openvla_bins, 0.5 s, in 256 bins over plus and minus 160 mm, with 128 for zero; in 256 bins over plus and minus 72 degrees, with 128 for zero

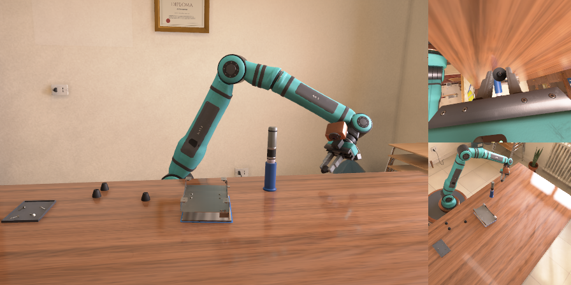R 427 96 1334, -64 72 -27, 55 18 -81, 27. Base. Camera 418, 2 -98 -21

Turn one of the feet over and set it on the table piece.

81 125 56 141 133 108 1 128 128 128
